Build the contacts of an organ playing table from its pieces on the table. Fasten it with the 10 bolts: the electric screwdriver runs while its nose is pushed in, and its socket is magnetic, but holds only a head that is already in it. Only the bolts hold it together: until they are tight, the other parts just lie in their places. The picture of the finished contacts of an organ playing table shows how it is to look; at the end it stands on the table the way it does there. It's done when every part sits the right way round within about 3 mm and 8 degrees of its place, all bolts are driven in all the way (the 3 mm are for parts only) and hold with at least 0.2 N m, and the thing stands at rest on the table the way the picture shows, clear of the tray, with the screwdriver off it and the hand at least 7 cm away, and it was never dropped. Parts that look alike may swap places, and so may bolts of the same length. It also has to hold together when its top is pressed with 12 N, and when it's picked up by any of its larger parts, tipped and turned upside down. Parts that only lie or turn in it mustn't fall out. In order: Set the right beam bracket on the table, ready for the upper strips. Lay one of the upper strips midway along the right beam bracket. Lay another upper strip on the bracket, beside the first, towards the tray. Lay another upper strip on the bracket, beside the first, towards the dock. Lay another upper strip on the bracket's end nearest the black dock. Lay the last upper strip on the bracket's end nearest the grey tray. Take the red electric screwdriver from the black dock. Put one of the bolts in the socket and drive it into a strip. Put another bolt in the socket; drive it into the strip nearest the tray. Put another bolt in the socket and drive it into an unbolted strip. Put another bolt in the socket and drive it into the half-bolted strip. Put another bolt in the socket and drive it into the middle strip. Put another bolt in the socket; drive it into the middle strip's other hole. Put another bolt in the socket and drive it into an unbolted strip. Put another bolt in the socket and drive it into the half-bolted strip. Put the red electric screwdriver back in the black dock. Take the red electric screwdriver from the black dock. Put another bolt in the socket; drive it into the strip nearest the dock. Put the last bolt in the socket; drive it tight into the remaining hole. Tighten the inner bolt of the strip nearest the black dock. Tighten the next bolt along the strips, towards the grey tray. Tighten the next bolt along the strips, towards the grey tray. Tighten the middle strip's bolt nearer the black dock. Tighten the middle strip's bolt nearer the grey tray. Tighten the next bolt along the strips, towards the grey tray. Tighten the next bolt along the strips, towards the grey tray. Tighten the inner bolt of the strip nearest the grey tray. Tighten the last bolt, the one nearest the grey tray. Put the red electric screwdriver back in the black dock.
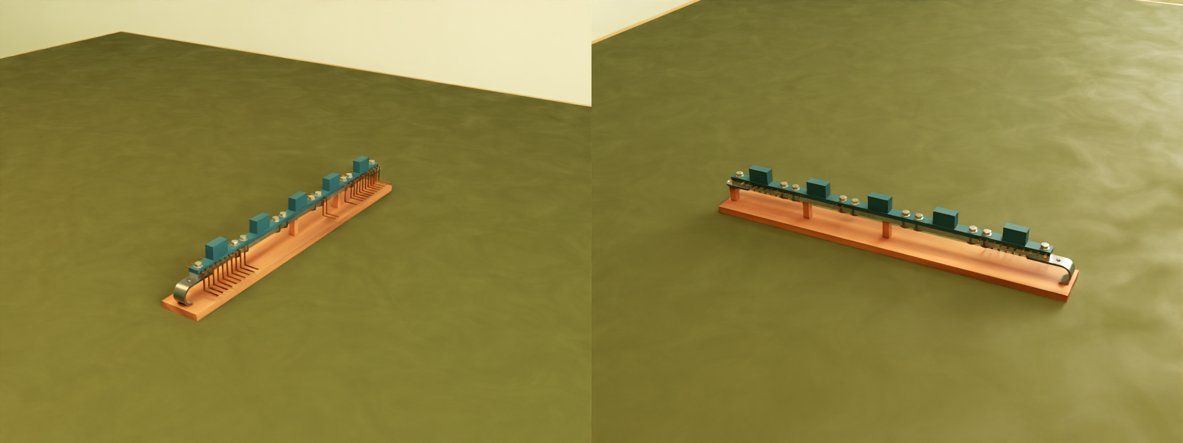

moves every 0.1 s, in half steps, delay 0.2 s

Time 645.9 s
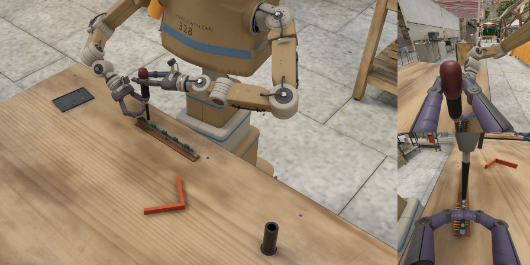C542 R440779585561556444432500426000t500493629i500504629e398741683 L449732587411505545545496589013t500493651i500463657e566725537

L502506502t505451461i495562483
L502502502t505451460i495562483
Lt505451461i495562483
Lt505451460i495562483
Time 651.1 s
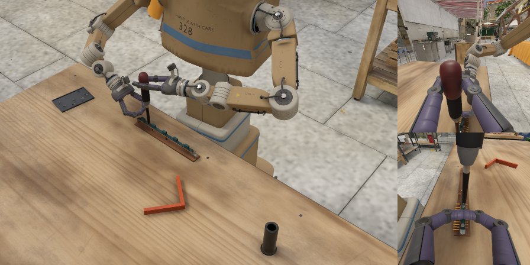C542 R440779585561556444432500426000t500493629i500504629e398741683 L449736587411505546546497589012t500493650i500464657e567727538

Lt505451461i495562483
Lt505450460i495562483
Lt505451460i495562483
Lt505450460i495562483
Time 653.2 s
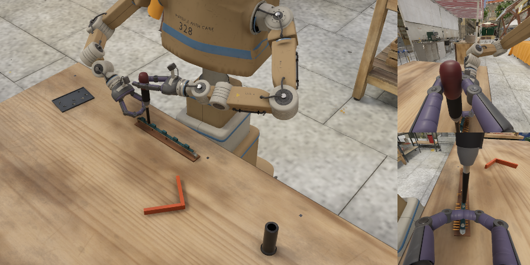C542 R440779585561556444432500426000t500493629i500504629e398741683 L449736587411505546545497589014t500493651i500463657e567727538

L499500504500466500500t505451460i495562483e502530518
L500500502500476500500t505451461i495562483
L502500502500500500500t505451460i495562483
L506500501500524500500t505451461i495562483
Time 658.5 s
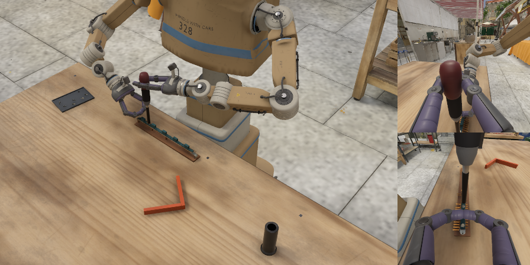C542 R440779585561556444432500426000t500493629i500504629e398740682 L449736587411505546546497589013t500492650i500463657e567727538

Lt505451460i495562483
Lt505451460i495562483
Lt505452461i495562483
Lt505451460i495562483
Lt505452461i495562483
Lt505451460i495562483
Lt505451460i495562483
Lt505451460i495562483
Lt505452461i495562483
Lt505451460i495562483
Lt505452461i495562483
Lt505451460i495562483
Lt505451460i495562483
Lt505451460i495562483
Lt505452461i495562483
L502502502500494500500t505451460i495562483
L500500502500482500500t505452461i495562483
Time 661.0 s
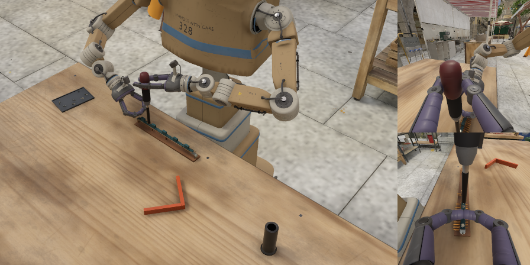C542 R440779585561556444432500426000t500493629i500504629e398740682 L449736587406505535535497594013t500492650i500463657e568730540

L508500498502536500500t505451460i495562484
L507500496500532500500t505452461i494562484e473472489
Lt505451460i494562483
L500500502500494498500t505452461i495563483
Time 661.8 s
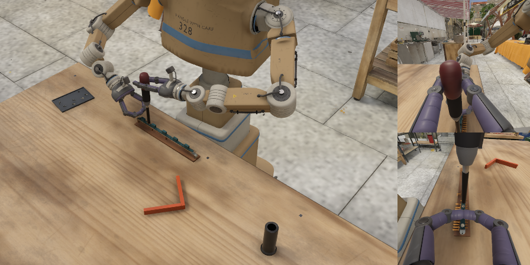C542 R440779585561556444432500426000t500493629i500504629e398740683 L450736587418505557557497582013t500492650i500463657e565723536

Lt505451460i495563483
Lt505451461i495563483
Lt505451460i495563483
Lt505451461i495563482
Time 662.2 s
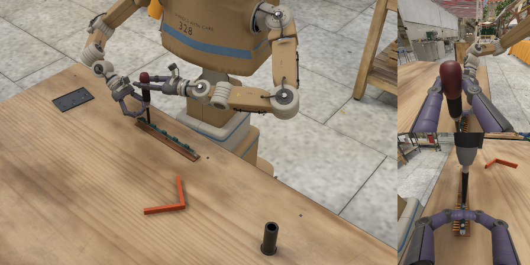C542 R440779585561556444432500426000t500493629i500504629e398740682 L450736587411505546546497589014t500493651i500463657e567727538

Lt505451460i495563482
Lt505451461i495563482
Lt505451460i495562482
L502496502t505451461i495562482
L502492502t505451460i495562483
L502490500t505451461i495562483
Lt505451460i495561483
Lt505452461i495562483
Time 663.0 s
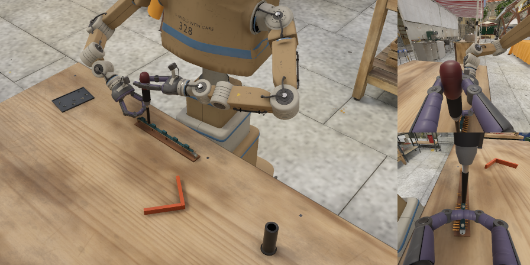C542 R440779585561556444432500426000t500493629i500504629e398740682 L450736587411506546546497589013t500493650i500463657e567726538

Lt505451460i495562483
Lt505451461i495563483
Lt505451460i495563483
Lt505451461i495563483
Lt505451460i495563483
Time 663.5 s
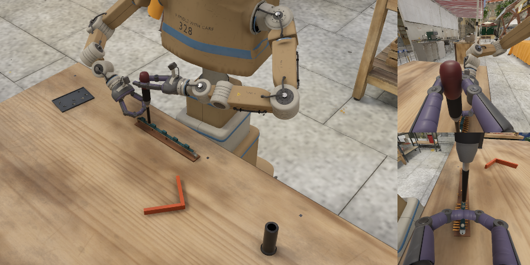C542 R440779585561556444432500426000t500493629i500504629e398740683 L450735587411505546546497589014t500493651i500463657e568726537

Lt505451460i495563482
Lt505451460i495563482
Lt505452461i495563482
Lt505451460i495562482
Lt505452461i495562483
Lt505451460i495562483
Lt505451460i494562483
Lt505451460i494562483
Lt505452461i494563483
Lt505451460i494563483
Lt505452461i494563483
Lt505451460i494563483
Lt505451460i494563482
L502498502t505451460i495563482
L501502504t505452461i495563482
L499506504t505451460i495562482
L500506502t505452461i494562483
Lt505451460i494562483
L504502499t505451460i494562483
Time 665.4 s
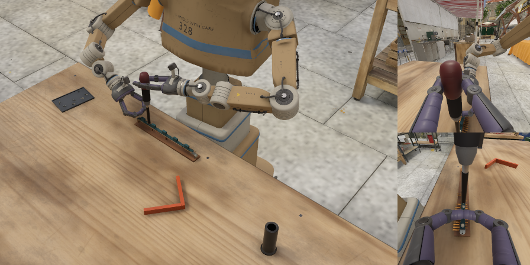C542 R440779585561556444432500426000t500493629i500504629e398740683 L449736587411505546546497589012t500492650i500464657e567727538

Lt505451460i494562483
Lt505452461i494563483
Lt505451460i494563483
Lt505452461i494563483
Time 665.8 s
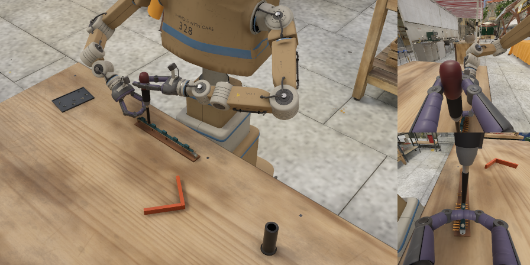C542 R440779585561556444432500426000t500493629i500504629e398740682 L449736587411505546546497589013t500492650i500463657e567727538

Lt505451460i494563482
Lt505451460i494563482
Lt505451460i494563482
Lt505451461i494562482
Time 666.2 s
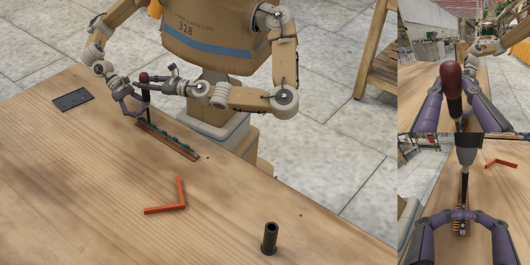C542 R440779585561556444432500426000t500493629i500504629e398740682 L449736587411505546546497589013t500492650i500463657e567727538

Lt505451460i494562483
Lt505451461i494562483
Lt505450460i494562483
Lt505451461i494562483
Lt505451460i494563483
Lt505451461i494563483
Lt505451460i494563483
Lt505451461i494563482
Lt505451460i494563482
Lt505452461i494563482
L502502502500498500500t505451460i494562482
L502500502500486500500t505451461i494562483
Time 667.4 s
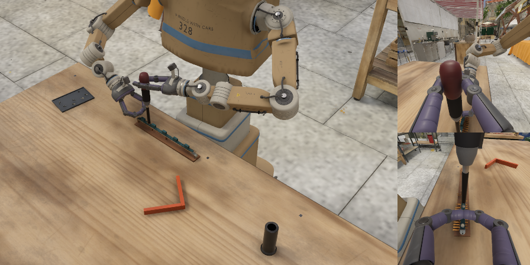C542 R440779585561556444432500426000t500493629i500504629e398740682 L449736587411505546546497589013t500493650i500464657e567727538

L500500502500474500500t506451460i494562483
L498500502500468500500t505452461i494562483e503528516
L498500502500470500500t505451460i494562483
L502500502500492500500t505452461i494563483
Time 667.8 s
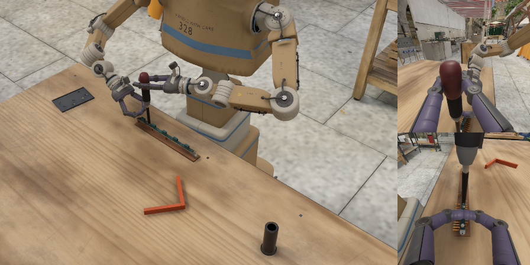C542 R440779585561556444432500426000t500493629i500504629e398740682 L449736587406505535535497594013t500493650i500463657e568729539

L506500501500518500500t506451460i494563483
L507500496500534500500t505452461i494563483
L507500496500538498500t505451460i494563483
L507500496500536498500t505451461i494563482
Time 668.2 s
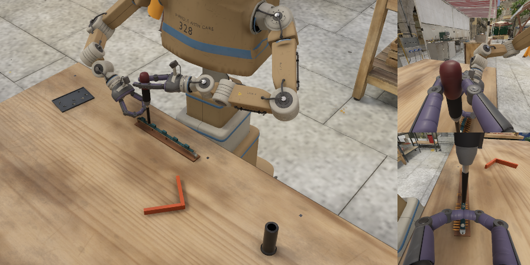C542 R440779585561556444432500426000t500493629i500504629e398740682 L449736587406505535535497594013t500492650i500463657e568731540

L508500498500536500500t505451460i494563482
L508500498500534500500t505451461i494563482
L507500496500526498500t505451460i494562482
L504500499500504498500t505451461i494562483
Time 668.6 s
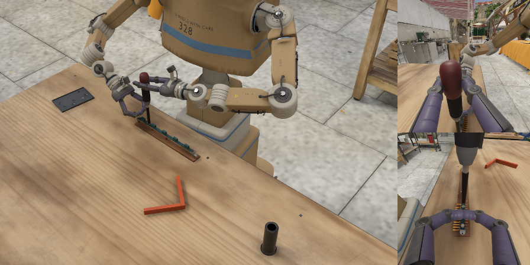C542 R440779585561556444432500426000t500493629i500504629e398740682 L450736587419505558558497582013t500493651i500464657e566724537

L499500504500482500500t505451460i494562483
L499500506500470500500t505451461i494562483e520520508
L499500504500468500500t506451460i494562483
L500500502500478500500t505452461i494563483
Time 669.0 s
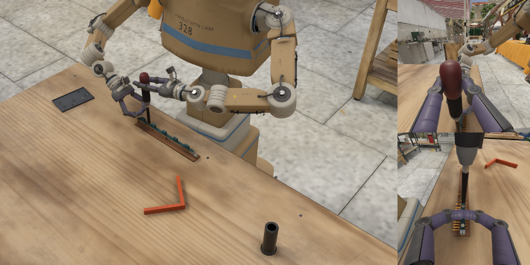C542 R440779585561556444432500426000t500493629i500504629e398740683 L450736587418505557557497582013t500493650i500463657e565724536

Lt506451460i494563483
Lt505452461i494563483
Lt506451460i494563482
Lt505452461i494563482
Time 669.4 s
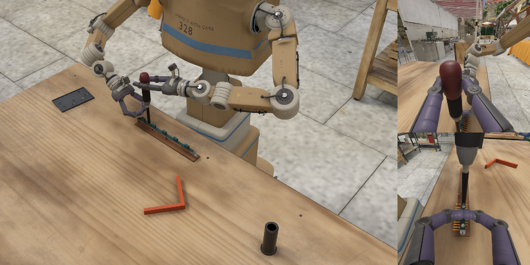C542 R440779585561556444432500426000t500493629i500504629e398740682 L450736587412505546546497589013t500492650i500463657e567726538

Lt506451460i494563482
Lt506451461i494562482
Lt506451460i494562483
Lt505451461i494562483
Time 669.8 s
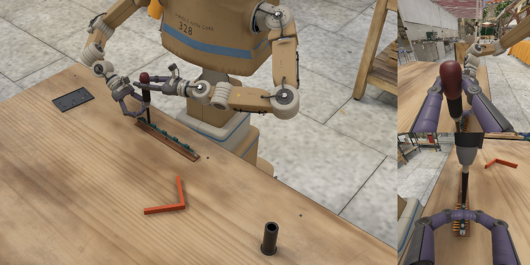C542 R440779585561556444432500426000t500493629i500504629e398740682 L450736587412505546546497589012t500493650i500464657e567726538

L502496502t506451460i494562483
L502492502t505451461i494562483
Lt506451460i494563483
L500492502t505452461i494563483
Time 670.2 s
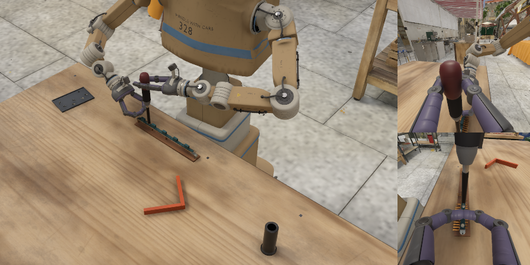C542 R440779585561556444432500426000t500493629i500504629e398740682 L450736587412505546546497589013t500492650i500463657e567726538

Lt506451460i494563483
Lt506451461i494563482
Lt506451460i494563482
Lt506451461i494563482
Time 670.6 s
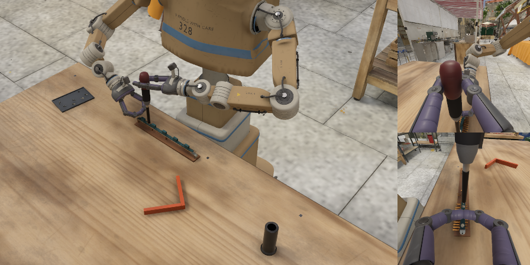C542 R440779585561556444432500426000t500493629i500504629e398740683 L449735587411505546546497589013t500492650i500463657e567726538

Lt506451460i494562482
Lt506451461i494562483
Lt506451460i494562483
Lt506452461i494562483
Lt506451460i494562483
Lt506451461i494563483
Lt506451461i494563483
Lt506451461i494563483
Lt506451460i494563483
Lt506451461i494563482
Lt506451460i494563482
Lt506452461i494563482
Lt506451460i494562482
Lt506452461i494562482
Lt506451460i494562483
Lt506451461i494562483
L504502501t506451460i494561483
L506506501t506451461i494562483
L504504501t506451460i494562483
L500500502t506451461i494562483
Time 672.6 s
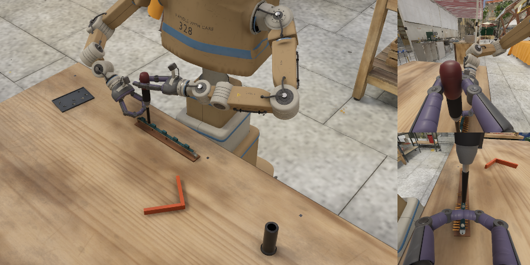C542 R440779585561556444432500426000t500493629i500504629e398740683 L450736587411505546546497589013t500493650i500463657e567726538

Lt506451460i494563483
Lt506451461i494563483
Lt506451460i494563483
Lt506452461i494563483
Lt506451460i494563482
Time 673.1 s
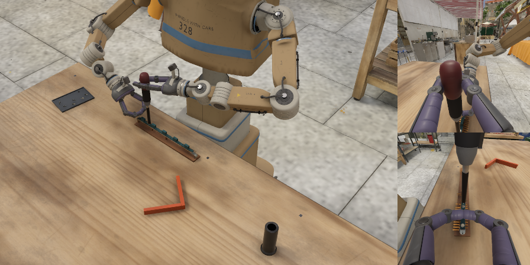C542 R440779585561556444432500426000t500493629i500504629e398740682 L450736587411505546546497589013t500492650i500463657e567727538

Lt506452461i494563482
Lt506451460i494563482
Lt506452461i494562482
Lt506451460i494562483
Lt506451461i494562483
Lt506451460i494562483
Lt506451461i494562483
Lt506451460i494563483
Lt506451461i494563483
Lt506451460i494563483
Lt506451461i494563482
Lt506451460i494563482
Lt506452461i494563482
L500500502500498500500t506451460i494562482
L498500502500486500500t506451461i494562483
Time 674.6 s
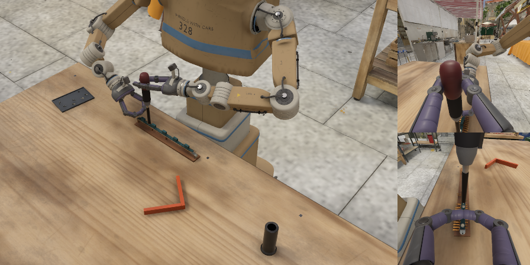C542 R440779585561556444432500426000t500493629i500504629e398740682 L450736587411505546546497589013t500493650i500463657e567727538

L497498505500474500500t506451461i494562483
L497498505500466500500t506451461i494561483
L499498504500470500500t506451460i494562483
L502498502500494500500t506451461i494562483e498504502
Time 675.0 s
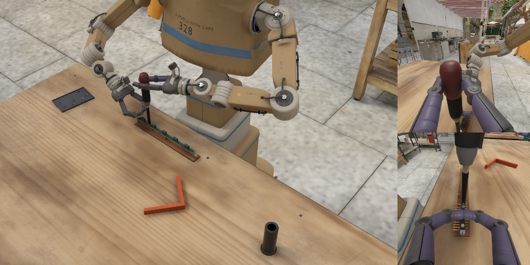C542 R440779585561556444432500426000t500493629i500504629e398740682 L449736587408505538538497593013t500493651i500463657e568729539

L504498499500518500500t506451460i494562483
L505498497500532502500t506452461i494562483
L510496498500536500500t506451460i494562483
L510496498500538500500t506452461i494562483
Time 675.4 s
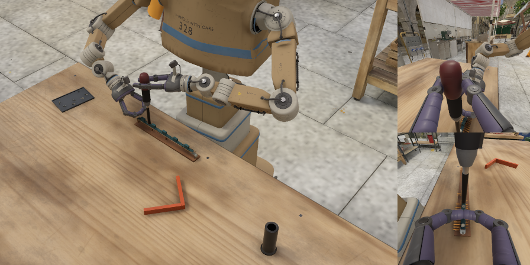C542 R440779585561556444432500426000t500493629i500504629e398740682 L448736587406505532532497595013t500492650i500463657e568731540

L507496496500536500500t506451460i494562483
L505496497500532500500t506451461i494563483e473468487
L506496499500526500500t506451461i494563483
L502496502500504500500t506451461i494563483
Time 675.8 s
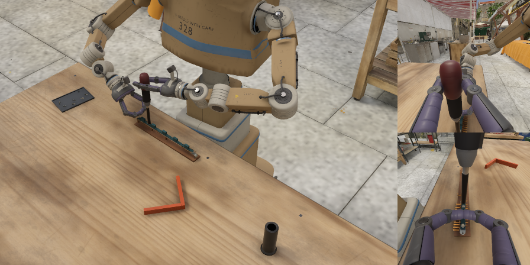C542 R440779585561556444432500426000t500493629i500504629e398740683 L450736587417505556556497583013t500492650i500463657e566725537

L501496504500482500500t506451460i494563482
L499496506498468500500t506451461i494563482
L499496504498468500500t506451460i494563482
L500496502500480500500t506452461i494562482
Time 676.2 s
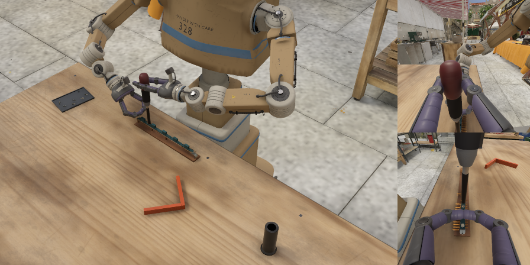C542 R440779585561556444432500426000t500493629i500504629e398740683 L450736587420505559559496581014t500493650i500462657e565723536

L502496500500492500500t506451460i494562483
Lt506452461i494562483
Lt506451460i494561483
Lt506451461i494562483
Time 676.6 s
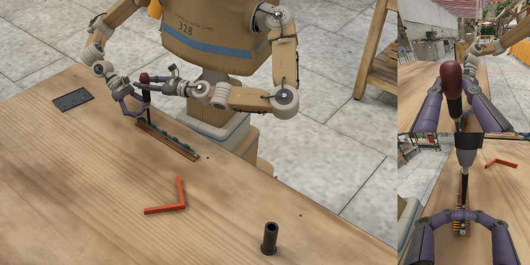C542 R440779585561556444432500426000t500493629i500504629e398740683 L449736587412505546546497589012t500492650i500464657e567727538

Lt506452461i494563483
Lt506452461i494563483
Lt506451460i494563483
Lt506452461i494563483
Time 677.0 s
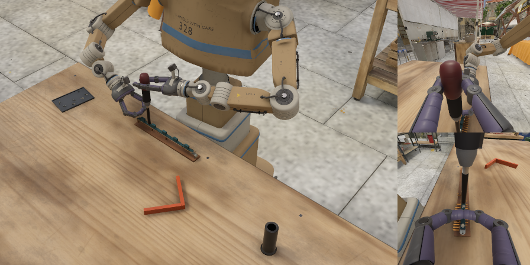C542 R440779585561556444432500426000t500493629i500504629e398740683 L449736587411505546546497589013t500492650i500463657e567727538

Lt506451460i494563482
Lt506452461i494563482
Lt506451460i494563482
Lt506451461i494562482
Lt506451461i494562482
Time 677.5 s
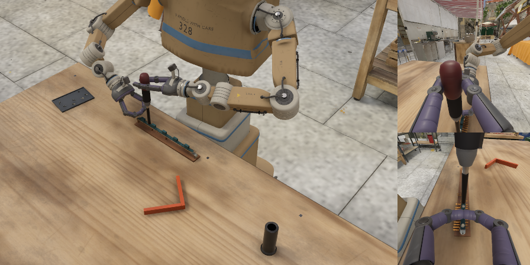C542 R440779585561556444432500426000t500493629i500504629e398740683 L449736587411505546546497589012t500492650i500464657e567727538

Lt506451461i494562483
Lt506451460i494561483
Lt506451461i494561483
Lt506451460i494562483
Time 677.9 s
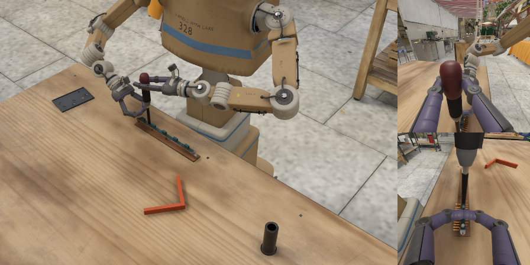C542 R440779585561556444432500426000t500493629i500504629e398740683 L449736587411505546546497589013t500493651i500464657e567727538

Lt506452461i494562483
Lt506451460i494562483
Lt506452461i494562483
Lt506451460i494562483
